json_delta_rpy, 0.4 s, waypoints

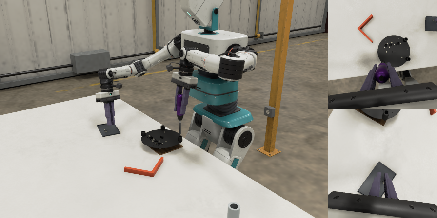R 528 -222 54, 6 24 -97, 94 32 14, 12. L 321 122 196, 17 1 -98, 5 -100 0, 33. Base. Camera 1081 1237 751, -48 -79 -38, -85 52 -2

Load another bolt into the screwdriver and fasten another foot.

{"right": {"position": {"x": 34.9, "y": -20.0, "z": -13.2}, "rotation": {"roll": -13.8, "pitch": 3.8, "yaw": 7.4}}, "left": {"position": {"x": -0.1, "y": 0.4, "z": -11.3}, "rotation": {"roll": 0.1, "pitch": 0.0, "yaw": 0.0}, "grip": 0.18}}
